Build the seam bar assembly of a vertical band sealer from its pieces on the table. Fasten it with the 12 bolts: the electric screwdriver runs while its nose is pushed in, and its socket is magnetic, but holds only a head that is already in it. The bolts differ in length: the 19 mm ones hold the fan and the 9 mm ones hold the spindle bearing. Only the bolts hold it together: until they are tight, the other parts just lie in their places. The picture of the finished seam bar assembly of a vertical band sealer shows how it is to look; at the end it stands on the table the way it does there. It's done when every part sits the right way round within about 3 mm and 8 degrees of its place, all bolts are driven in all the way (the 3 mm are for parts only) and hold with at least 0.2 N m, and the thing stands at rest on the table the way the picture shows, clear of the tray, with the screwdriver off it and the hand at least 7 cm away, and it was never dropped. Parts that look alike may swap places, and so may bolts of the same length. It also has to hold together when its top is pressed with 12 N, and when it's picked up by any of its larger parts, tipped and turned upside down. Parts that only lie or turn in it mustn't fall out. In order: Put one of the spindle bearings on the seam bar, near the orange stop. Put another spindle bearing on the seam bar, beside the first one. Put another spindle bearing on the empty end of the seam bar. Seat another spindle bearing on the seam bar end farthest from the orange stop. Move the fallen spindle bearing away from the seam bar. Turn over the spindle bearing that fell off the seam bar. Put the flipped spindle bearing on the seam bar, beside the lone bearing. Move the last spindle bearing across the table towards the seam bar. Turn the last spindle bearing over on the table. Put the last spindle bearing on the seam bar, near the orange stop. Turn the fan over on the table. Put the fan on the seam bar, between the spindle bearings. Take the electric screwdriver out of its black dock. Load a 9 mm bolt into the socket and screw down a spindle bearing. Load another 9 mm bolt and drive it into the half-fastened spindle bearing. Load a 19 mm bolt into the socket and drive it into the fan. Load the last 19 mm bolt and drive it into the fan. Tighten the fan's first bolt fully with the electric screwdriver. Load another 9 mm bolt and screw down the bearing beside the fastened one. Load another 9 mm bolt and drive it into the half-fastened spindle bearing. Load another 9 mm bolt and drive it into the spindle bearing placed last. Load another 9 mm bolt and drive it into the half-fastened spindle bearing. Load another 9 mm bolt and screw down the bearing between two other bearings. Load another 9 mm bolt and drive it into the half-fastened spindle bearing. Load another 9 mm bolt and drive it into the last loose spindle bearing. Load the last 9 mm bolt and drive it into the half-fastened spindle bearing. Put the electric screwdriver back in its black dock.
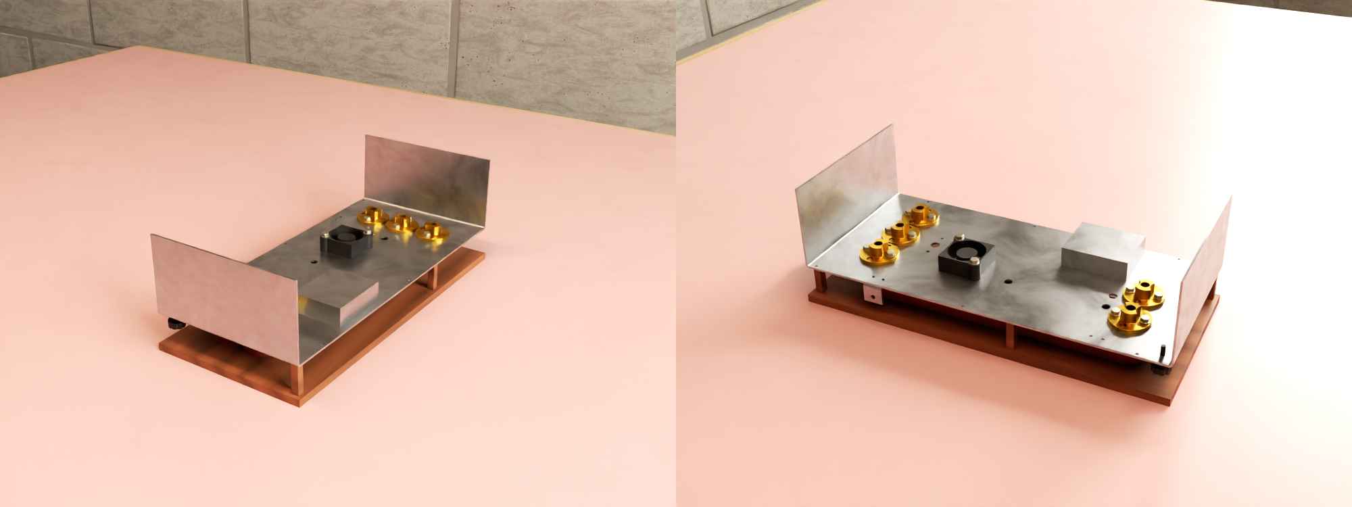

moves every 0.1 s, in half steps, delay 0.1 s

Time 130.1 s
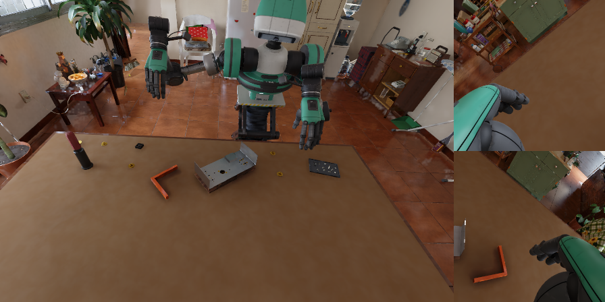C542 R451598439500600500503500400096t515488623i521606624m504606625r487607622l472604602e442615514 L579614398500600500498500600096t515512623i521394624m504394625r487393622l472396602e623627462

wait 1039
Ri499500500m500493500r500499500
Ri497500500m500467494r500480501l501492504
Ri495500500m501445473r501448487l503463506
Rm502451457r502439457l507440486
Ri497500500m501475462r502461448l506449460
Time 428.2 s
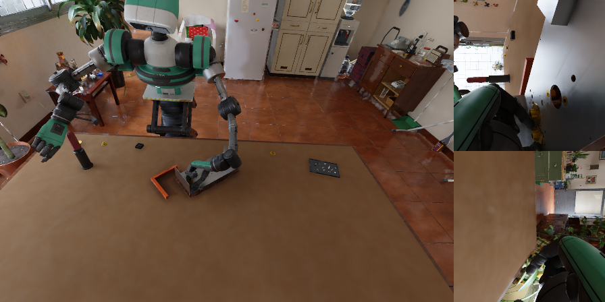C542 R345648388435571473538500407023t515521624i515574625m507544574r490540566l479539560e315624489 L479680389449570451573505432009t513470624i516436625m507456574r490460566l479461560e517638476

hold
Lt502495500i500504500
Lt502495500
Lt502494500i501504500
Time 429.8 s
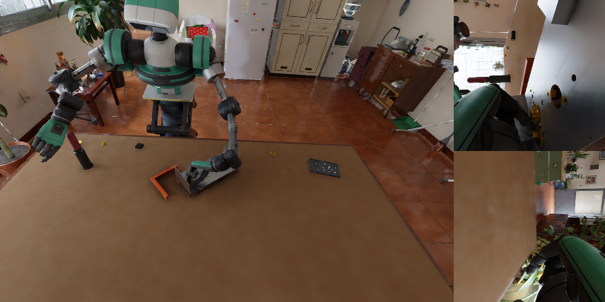C542 R345648388435571473538500407023t515521624i515574625m507544574r490540566l479539560e315624489 L479680389449570451573506432000t513464624i516441625m507456566r490460559l479460553e517638475

Lm500500497r500499498l500499499
Lm500499498r500499499l500499499
hold
Lr500499499l500499499
hold
Lr499499499
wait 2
Lr500499500
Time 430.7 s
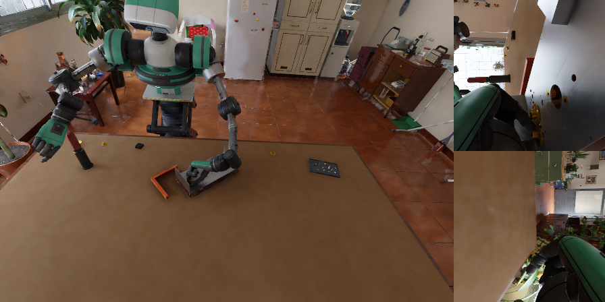C542 R345648388435571473538500407023t515521624i515574625m507544574r490540566l479539560e315624489 L479680389449570451573506432001t513464624i516441625m507455563r490457556l478458551e517638475

hold
hold
hold
hold
hold
hold
hold
hold
hold
hold
hold
hold
hold
hold
hold
hold
hold
hold
Lt503488496
hold
hold
hold
hold
hold
hold
hold
hold
hold
hold
hold
hold
hold
hold
Li502514495
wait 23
Lt502488496
hold
hold
hold
hold
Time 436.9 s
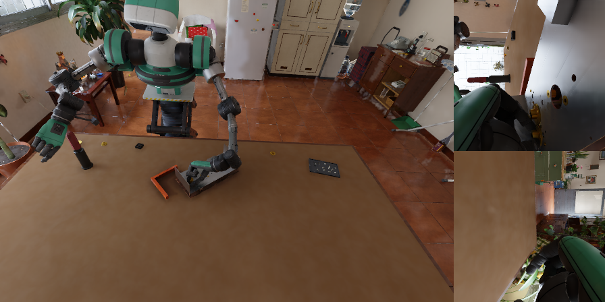C542 R345648388435571473538500407023t515521624i515574625m507544574r490540566l479539560e315624489 L479680389449570451573506432001t513464624i516442625m507455563r490457556l478458551e517638475

hold
hold
hold
Lt503488497
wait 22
Lt503491497i502512496
L499500502t503493498i502510497
L501498503t503494498i502509497
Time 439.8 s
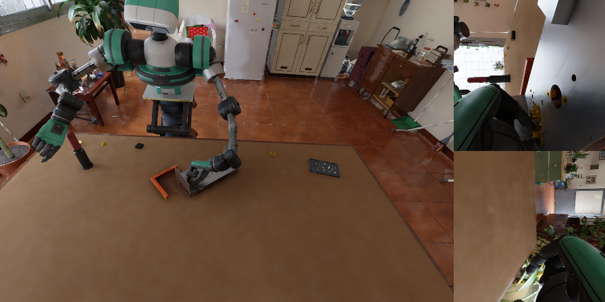C542 R345648388435571473538500407023t515521624i515574625m507544574r490540566l479539560e315624489 L479680389449570451573506432001t513464624i516441625m507455563r490457556l478458551e517638475

L502496501t502494498i501507497l500500501
L502494501i501506498m500500501r500501501
L502490501t502494498m500501502r500501502l500501502
L500490500t502495499i501505499m500501502
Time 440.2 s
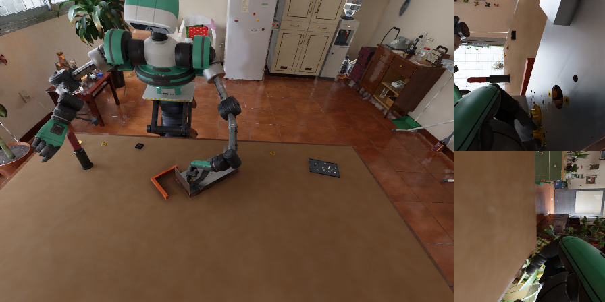C542 R345648388435571473538500407023t515521624i515574625m507544574r490540566l479539560e315624489 L479680389449571451573506432002t514465624i516442625m507455563r490457556l478458551e517638476

L500492500m500500502r500500502
L500492500m500500502l501500501
Lt500496499i500505498r500501501
Ll501500501
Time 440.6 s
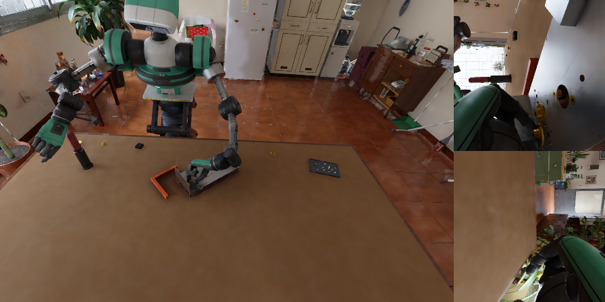C542 R345648388435571473538500407023t515521624i515574625m507544574r490540566l479539560e315624489 L479678389449571451573506432001t515465624i516442626m507456566r490458559l478459553e518637476

Lm500500501
Lr500500501
hold
Ll500501501
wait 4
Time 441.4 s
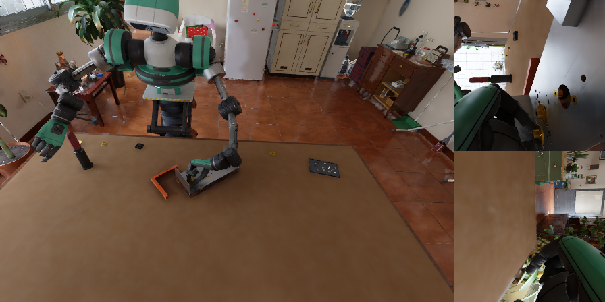C542 R345648388435571473538500407023t515521624i515574625m507544574r490540566l479539560e315624489 L479678389449571451573506432001t514465624i516442625m507456567r490459560l479460555e518637476

hold
Lt500496499
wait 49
Lt500496499
L499494504500498500500
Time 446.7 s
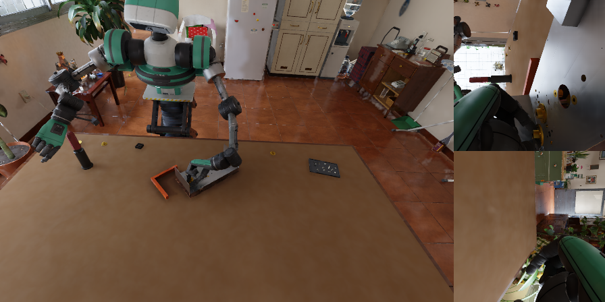C542 R345648388435571473538500407023t515521624i515574625m507544574r490540566l479539560e315624489 L479678389449571451573506432001t514465624i516442625m507456567r490459560l479460555e518637476

L494480513502492501500
L488472528503484502500
L479474546504476505500
L475484556504470505500
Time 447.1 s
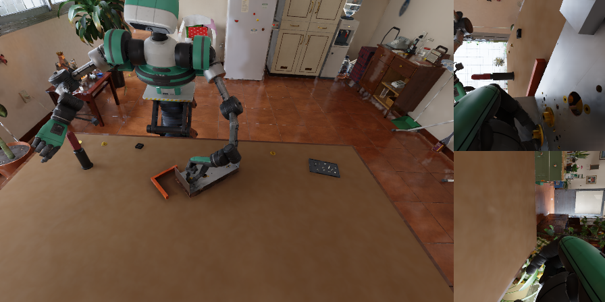C542 R345648388435571473538500407023t515521624i515574625m507544574r490540566l479539560e315624489 L478675392451571449577507436001t513465624i516442625m507456567r490459560l479460555e521640480

L475496553504472505500
L480508542502478504500
L487516523
L496518507501496503500
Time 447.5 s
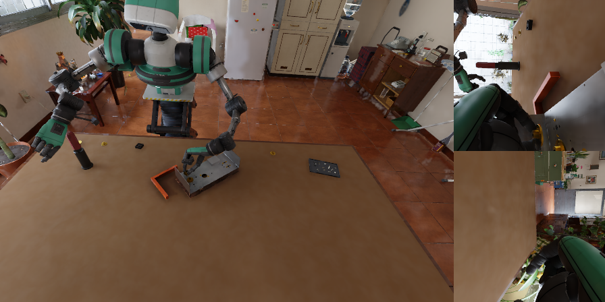C542 R345648388435571473538500407023t515521624i515574625m507544574r490540566l479539560e315624489 L474674401460571443587510452001t513465624i516442625m507456567r490459560l479460555e527646496

L498514499
L500512500
L500506500500502500500
L499504502
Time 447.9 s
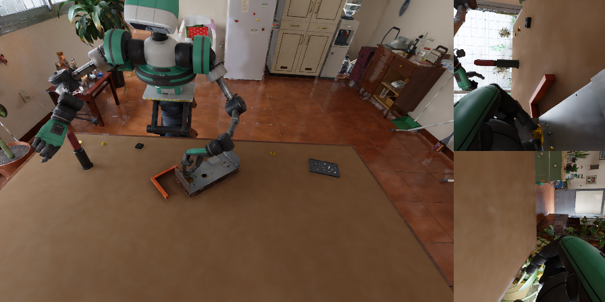C542 R345648388435571473538500407023t515521624i515574625m507544574r490540566l479539560e315624489 L473677402460571442588511454001t513465624i516442625m507456567r490459560l479460555e527647497

L500502500
L502504501
hold
hold
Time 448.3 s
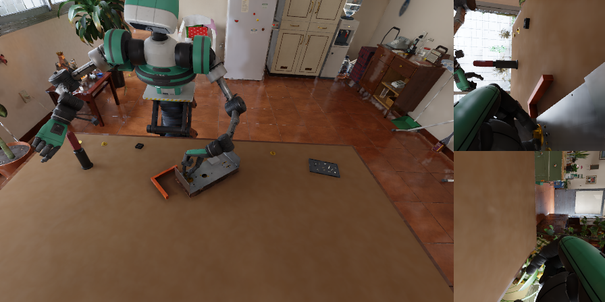C542 R345648388435571473538500407023t515521624i515574625m507544574r490540566l479539560e315624489 L473678402460571442588511453001t513465624i516442625m507456567r490459560l479460555e526648497

hold
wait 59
L500502500499496502500
L500504500499494504500
L501504503
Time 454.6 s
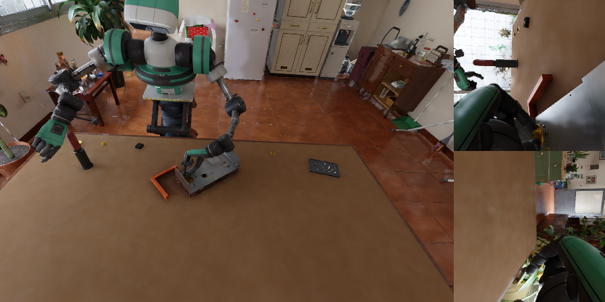C542 R345648388435571473538500407023t515521624i515574625m507544574r490540566l479539560e315624489 L473678402460571442588512454001t513465624i516442625m507456567r490459560l479460555e526648498

L501502503
L499502502
L500504500
L498504499
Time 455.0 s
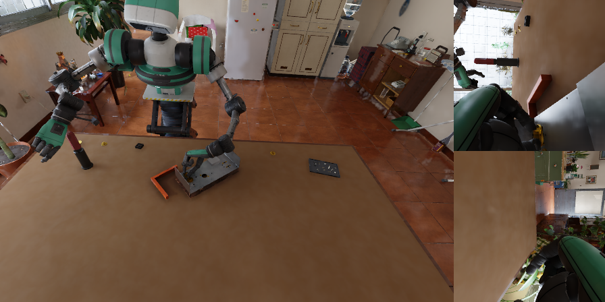C542 R345648388435571473538500407023t515521624i515574625m507544574r490540566l479539560e315624489 L473679402460570441588513455001t513465624i516442625m507456567r490459560l479460555e526648499

L498504499
L499502497
L503500499
L503500502t500496499
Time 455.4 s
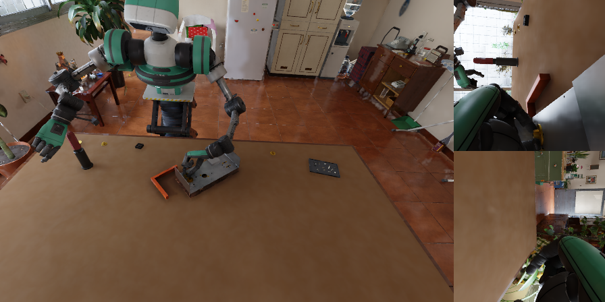C542 R345648388435571473538500407023t515521624i515574625m507544574r490540566l479539560e315624489 L473679402460570441588513455000t513464624i516443625m507456567r490459560l479460555e526649498

Li500502500
L502502504t501496499
L501504503t503497500
L497504501t503498500
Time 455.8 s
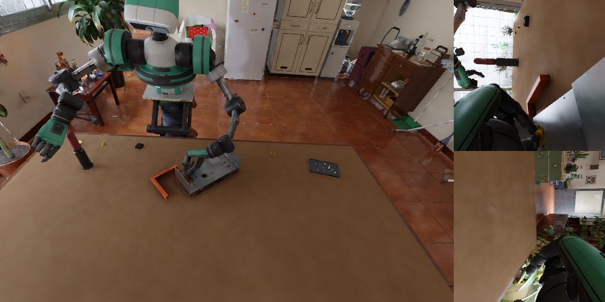C542 R345648388435571473538500407023t515521624i515574625m507544574r490540566l479539560e315624489 L474679403460570441588513455000t513461623i516445625m507456568r490459560l479460555e526648499

L496504499
Lt501498500i500502500
L496506495
Lt501499500
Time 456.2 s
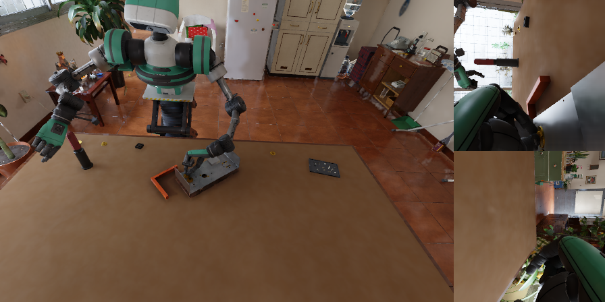C542 R345648388435571473538500407023t515521624i515574625m507544574r490540566l479539560e315624489 L474679403460570441589513455000t515459624i516446625m507456568r490459560l479460555e527649499

hold
Lt500498499i500502499
hold
hold
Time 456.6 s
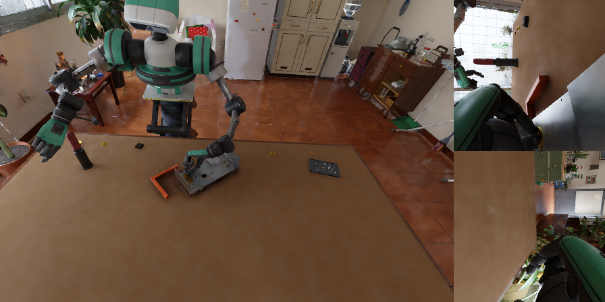C542 R345648388435571473538500407023t515521624i515574625m507544574r490540566l479539559e315624489 L474680403460570441589513455000t515458623i517447625m507456568r490459560l479460555e526649499

Lt501499500
hold
hold
hold
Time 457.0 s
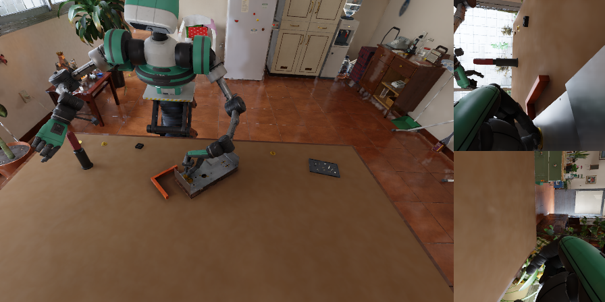C542 R345648388435571473538500407023t515521624i515574625m507544574r490540566l479539559e315624489 L473680403460570441588513455000t515458623i517448624m507456568r490459560l479460555e526649499

hold
hold
hold
hold
hold
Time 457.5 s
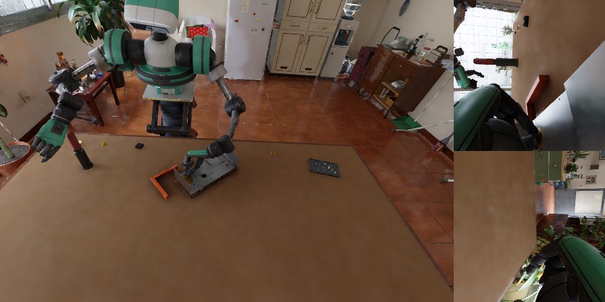C542 R345648388435571473538500407023t515521624i515574625m507544574r490540566l478539559e315624489 L473680403460570441589513455000t515459623i517448624m507456568r490459560l479460555e526649499

hold
hold
hold
hold
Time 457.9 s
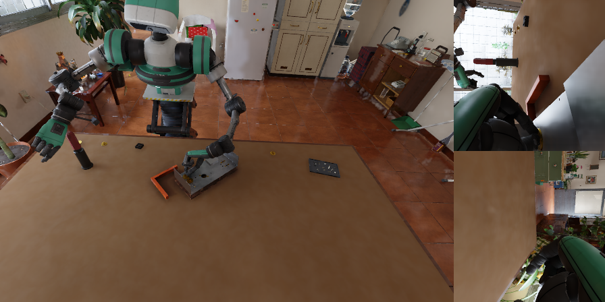C542 R345648388435571473538500407023t515521624i515574625m507544574r490540566l478539559e315624489 L473680403460570441589513455000t515459623i517448624m507456568r490459560l479460555e526649499

hold
hold
hold
hold
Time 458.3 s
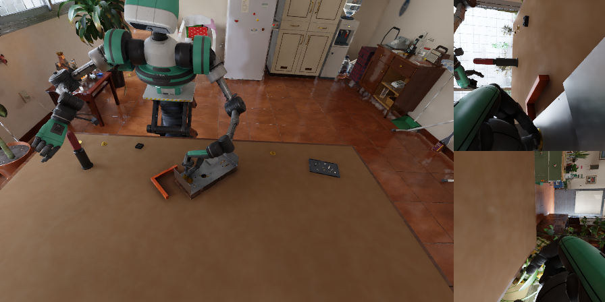C542 R345648388435571473538500407023t515521624i515574625m507544574r490540566l479539559e315624489 L473680403460570441589513455000t515459623i517448624m507456568r490459560l479460555e526649499

hold
hold
hold
hold
hold
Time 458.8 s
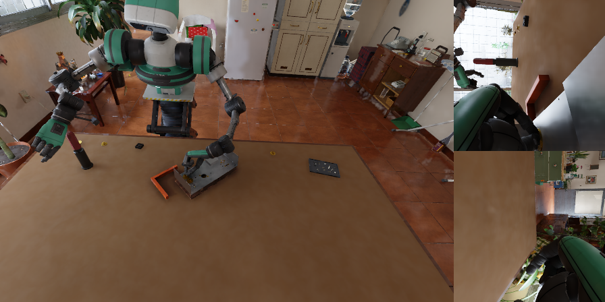C542 R345648388435571473538500407023t515521624i515574625m507544574r490540566l479539559e315624489 L473680403460570441589513455000t515459623i517448624m507456568r490459560l479460555e526649499

hold
hold
hold
hold
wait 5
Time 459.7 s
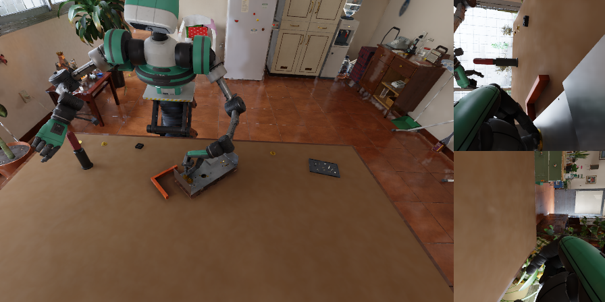C542 R345648388435571473538500407023t515521624i515574625m507544574r490540566l479539559e315624489 L473680403460570441588513455000t515458623i517448624m507456568r490459560l479460555e526649499

hold
hold
hold
hold
hold
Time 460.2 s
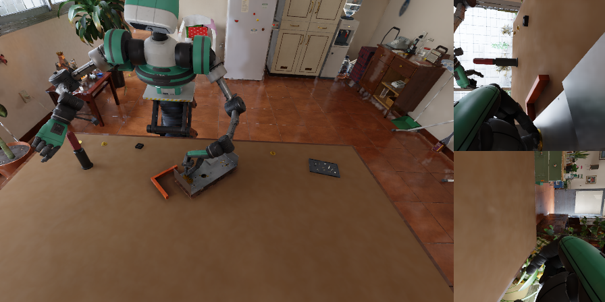C542 R345648388435571473538500407023t515521624i515574625m507544574r490540566l479539559e315624489 L473680403460570441589513455000t515458623i517448624m507456568r490459560l479460555e526649499

hold
hold
hold
hold
hold
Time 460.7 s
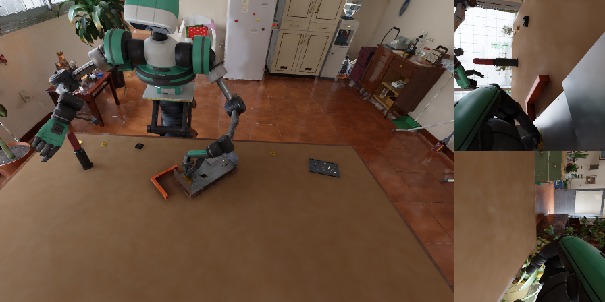C542 R345648388435571473538500407023t515521624i515574625m507544574r490540566l479539559e315624489 L473680403460570441589513455000t515458623i517448624m507456568r490459560l479460555e526649499

hold
hold
hold
hold
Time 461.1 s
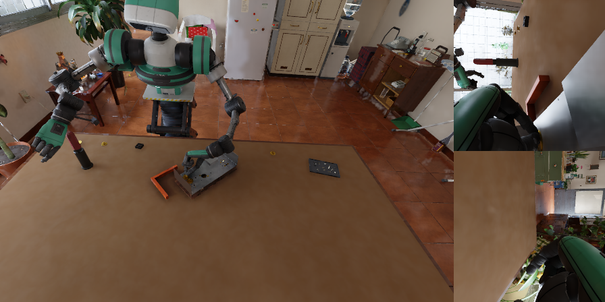C542 R345648388435571473538500407023t515521624i515574625m507544574r490540566l479539559e315624489 L473680403460570441588513455000t515458623i517448624m507456568r490459560l479460555e526649499

hold
hold
hold
hold
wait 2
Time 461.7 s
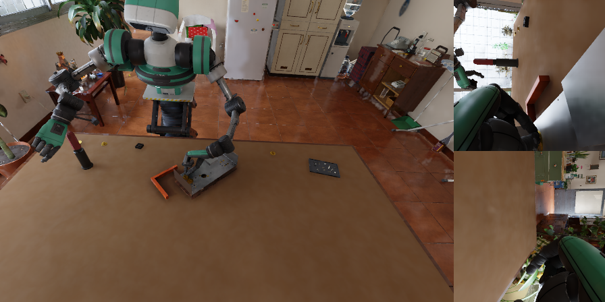C542 R345648388435571473538500407023t515521624i515574625m507544574r490540566l479539559e315624489 L473680403460570441588513455000t515458623i517447624m507456568r490459560l479460555e526649499

hold
hold
hold
hold
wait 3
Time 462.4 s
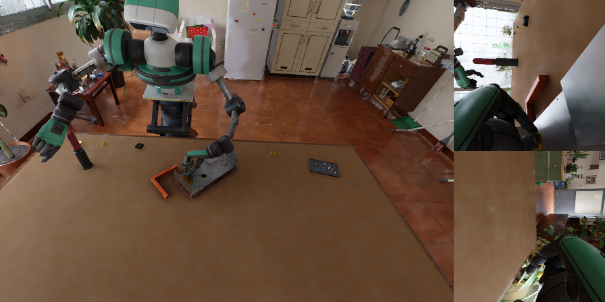C542 R345648388435571473538500407023t515521624i515574625m507544574r490540566l479539559e315624489 L473680403460570441589513455000t515458623i517447624m507456568r490459560l479460555e526649499

hold
hold
hold
hold
hold
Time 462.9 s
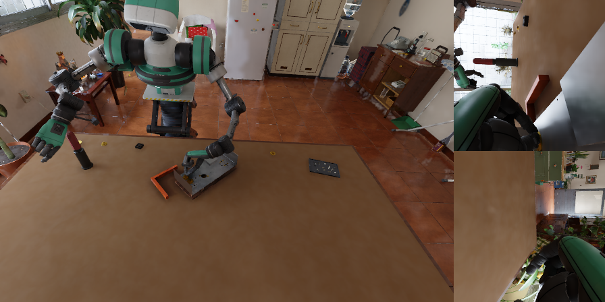C542 R345648388435571473538500407023t515521624i515574625m507544574r490540566l479539559e315624489 L473680403460570441588513455000t515458623i517447624m507456568r490459560l479460555e526649499

hold
Lt500499500i500501500
hold
hold
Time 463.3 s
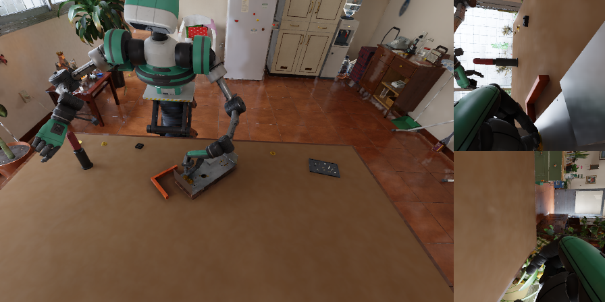C542 R345648388435571473538500407023t515521624i515574625m507544574r490540566l479539559e315624489 L473680403460570441588513455000t515458623i517447625m507456568r490459560l479460555e526649499

hold
hold
hold
hold
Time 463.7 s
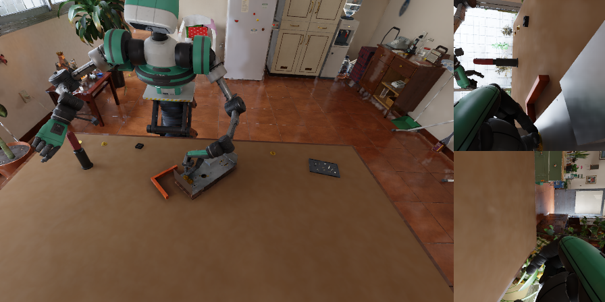C542 R345648388435571473538500407023t515521624i515574625m507544574r490540566l479539559e315624489 L473680403460570441588513455000t515458623i517447625m507456568r490459560l479460555e526649499

hold
hold
hold
hold
hold
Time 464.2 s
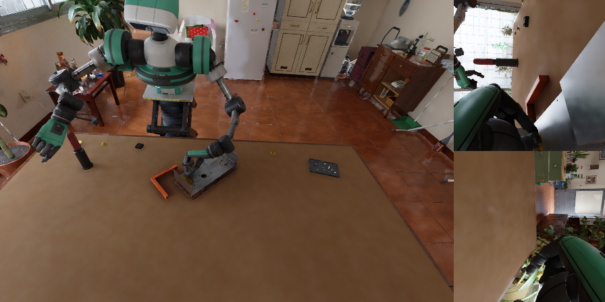C542 R345648388435571473538500407023t515521624i515574625m507544574r490540566l479539559e315624489 L473680403460570441588513455000t515458623i517447625m507456568r490459560l479460555e526649499

hold
hold
hold
hold
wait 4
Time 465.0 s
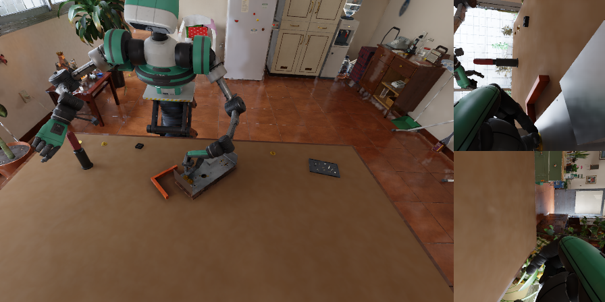C542 R345648388435571473538500407023t515521624i515574625m507544574r490540566l479539559e315624489 L473680403460570441588513455000t515458623i517447625m507456568r490459560l479460555e526649499

hold
hold
hold
Lt501497499i501504499m500500501
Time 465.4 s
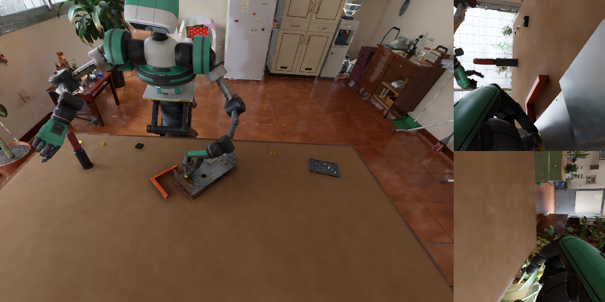C542 R345648388435571473538500407023t515521624i515574625m507544574r490540566l479539559e315624489 L473680403460570441588513455000t515457623i517447625m507456568r490459560l479460555e526649499

L500498500t501495498i501506498r500500501
L500500500t501494498i501507498l500500501
Lt501493498
Lt501495499i501505498
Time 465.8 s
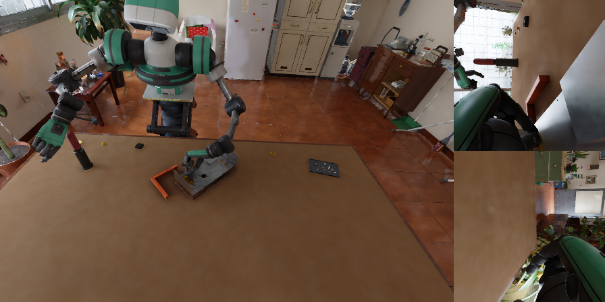C542 R345648388435571473538500407023t515521624i515574625m507544574r490540566l479539559e315624489 L473680403460570441588513455000t515456623i517449625m507456569r490459561l479460555e526649499

Lt501496499i501504498m500501501
hold
Lr500501501
Li500505499l500500501
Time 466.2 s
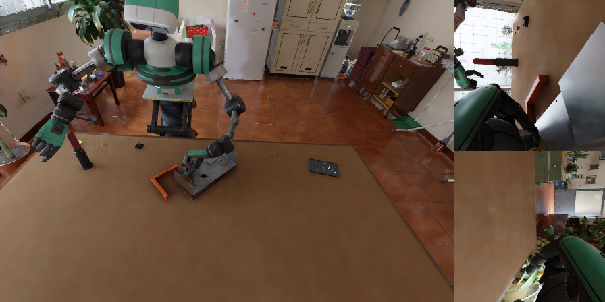C542 R345648388435571473538500407023t515521624i515574625m507544574r490540566l479539559e315624489 L473680403460570441588513455000t515456623i517449624m507456570r490459561l479460556e526649499

Lt501495498i500505498
Lt501494498i501506498
Lt501493498i501507497l500500499
L499498497r500499499
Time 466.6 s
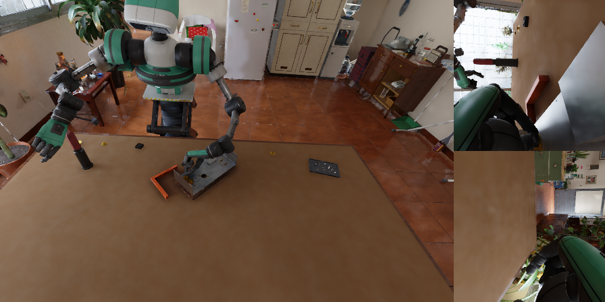C542 R345648388435571473538500407023t515521624i515574625m507544574r490540566l479539559e315624489 L473680403460570441588513455000t514456623i517449625m507456570r490460562l478460557e526649499

L501496498t502495498i501505498
L500494500i501504499l501500500
L501492503t502496499r500500501
L501488503t502500500i500501500m500500501l500500501
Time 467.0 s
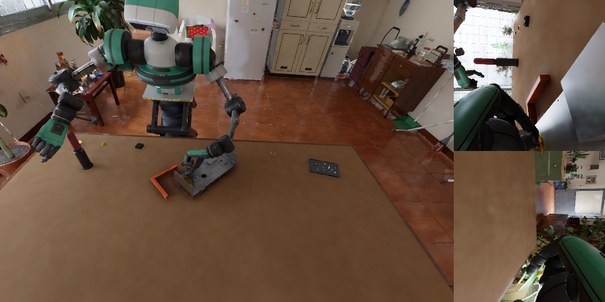C542 R345648388435571473538500407023t515521624i515574625m507544574r490540566l479539559e315624489 L473679403460570441588513455000t514456623i517449624m507456570r490459561l479460556e526649499

L502482501t501503500i499497500m499500503r500500502l500500502
L501476498t501511501i498489501m499500504r500500502
L499474497t501513501i498487501r500501503l500501503
L498474496
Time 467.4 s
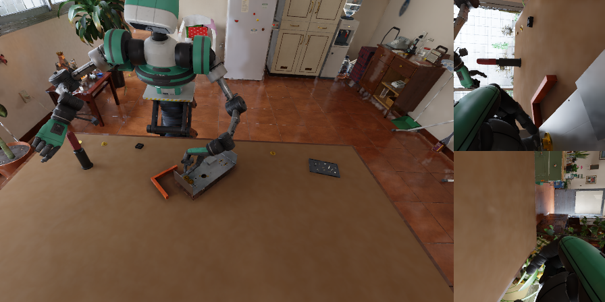C542 R345648388435571473538500407023t515521624i515574625m507544574r490540566l479539559e315624489 L473675403460570441589513455000t514463624i516443625m506457573r490459564l479460558e527648499

L498478496
L499486497
hold
hold
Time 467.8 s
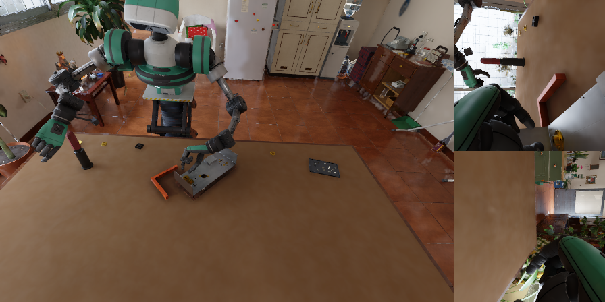C542 R345648388435571473538500407023t515521624i515574625m507544574r490540566l479539559e315624489 L473672402460570441588513455009t515471624i515436626m506456574r490460566l479461560e528647498

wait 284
L500498500
L508484506501494498500
L518466512501488498500
L541458522501478498500
